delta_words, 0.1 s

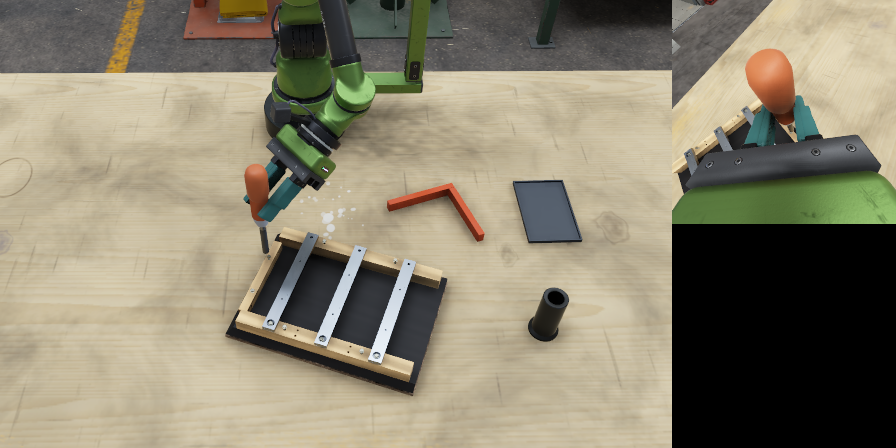R -115 811 718, -64 57 -51, -62 0 79, 29. Camera 983, 0 77 64, 100 0 0

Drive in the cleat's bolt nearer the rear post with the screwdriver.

R right 3 down 4 tipaway 0 close 29
